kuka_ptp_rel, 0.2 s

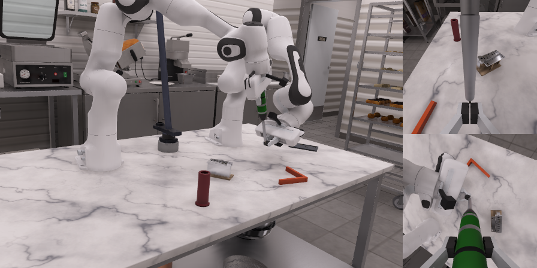R joints 92 9 -48 116 26 48 5, 467 98 1079, 0 31 -95, 41 -87 -28, 35. L joints -19 13 27 146 81 54 -152, 466 170 895, 0 -86 -51, -100 0 0, 2. Camera 1328 -910 1257, -74 62 -25, 63 77 6

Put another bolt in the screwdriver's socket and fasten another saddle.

R: GRIP(0.3)
L: GRIP(0.1)
